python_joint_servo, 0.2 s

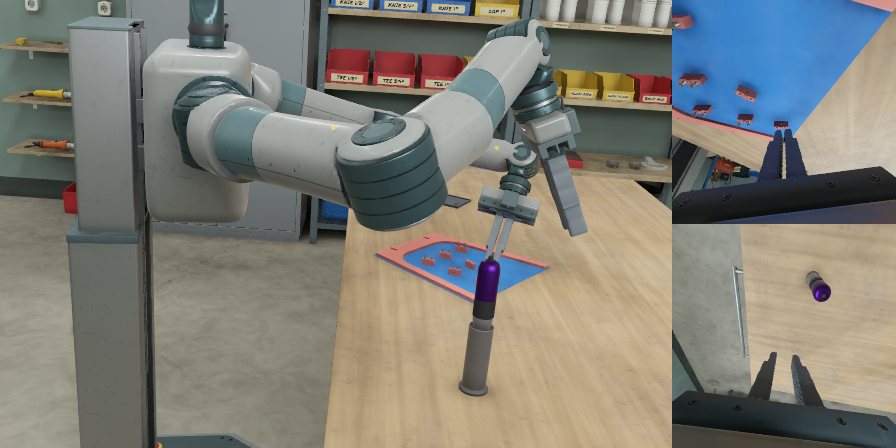R joints 100 67 -76 118 -100 99 -122, 585 -420 311, 40 -14 -90, 19 98 -6, 27. L joints 71 22 -73 59 -71 90 -80, 662 68 49, -38 -52 -77, 88 -45 -13, 6. Torso joints 639. Base. Camera 103 -1354 632, 14 93 -33, 99 -13 6
right.servo_j([1.742, 1.167, -1.328, 2.058, -1.741, 1.729, -2.125])
right.gripper.move(0.027)
left.servo_j([1.234, 0.380, -1.268, 1.026, -1.231, 1.569, -1.400])
left.gripper.move(0.006)
torso.move(0.639)
base.move(0.000, 0.000, 0.000)

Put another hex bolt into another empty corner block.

left.servo_j([1.226, 0.377, -1.269, 1.027, -1.234, 1.561, -1.400])
left.gripper.move(0.000)
